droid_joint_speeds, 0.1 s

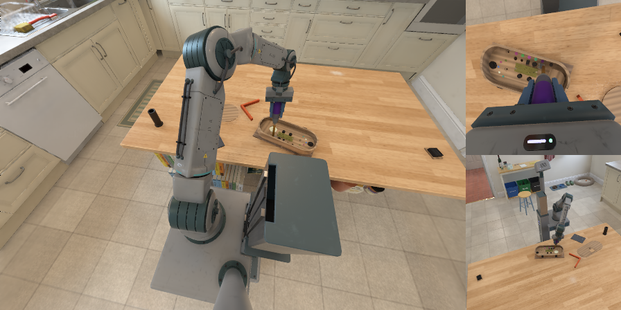R joints 88 41 -37 83 12 71 -34, -170 -492 149, -11 23 -97, 99 2 -11, 34. Torso joints 431. Base. Head -80 58. Camera -65 81 667, 9 -52 -85, -99 -17 0

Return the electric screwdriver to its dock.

[0.01, -0.03, 0.00, -0.04, 0.01, 0.06, 0.01, 0.78, 0.000, 0.000, 0.000, 0.00, 0.00, 0.00]
